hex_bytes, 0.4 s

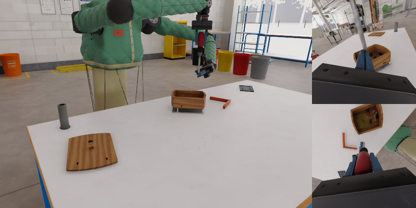R 256 115 1338, 0 100 0, -98 0 17, 35. L 267 300 1341, -48 8 -88, -76 46 46, 2. Camera 477, 0 34 94, 100 -1 0

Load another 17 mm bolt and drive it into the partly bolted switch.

800800800800800800FDE80B81E7F77AF7F4506FEF
